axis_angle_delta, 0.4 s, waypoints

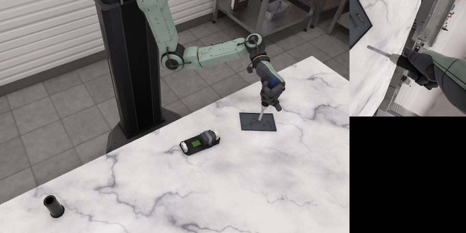R 567 195 194, 45 -83 -32, 87 48 -3, 0, tips 78 115 95, 28 40 88, 7 38 72, -14 38 65. Camera 1016 -461 996, -55 34 -76, 53 85 0

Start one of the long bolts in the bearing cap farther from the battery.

position: 0.5 3.7 -3.5; rotation: 0.51 0.18 0.84 1.4; thumb: 0.1 -0.1 0.1; index: 0.0 0.0 -0.5; middle: -0.1 0.3 -0.3; ring: -0.1 0.3 -0.4
